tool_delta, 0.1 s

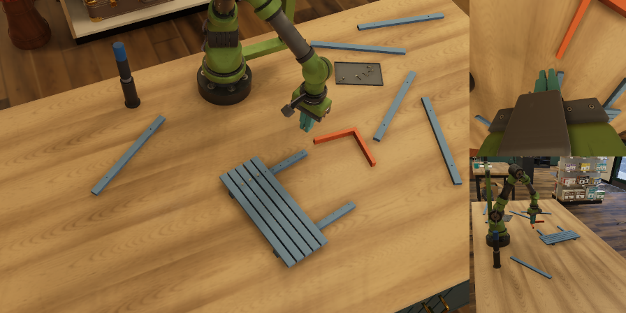R 193 1094 875, 0 100 3, 76 2 -64, 6. Camera 1171, 0 82 57, 100 1 0

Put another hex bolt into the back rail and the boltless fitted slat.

R455506500502473510501
